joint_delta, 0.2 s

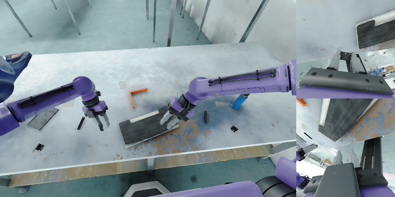R joints 135 46 26 121 -15 -46 57, 388 -128 153, -17 56 -81, -48 -77 -43, 26. L joints 87 44 78 92 -35 -103 -118, 448 166 99, -41 -18 -89, -18 -95 27, 33. Torso joints 733. Base. Camera 125 -10 683, 61 -8 -78, -14 -99 0

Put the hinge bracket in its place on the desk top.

R443539532531573625538500 L498481480425666472600490 T496 B500500500
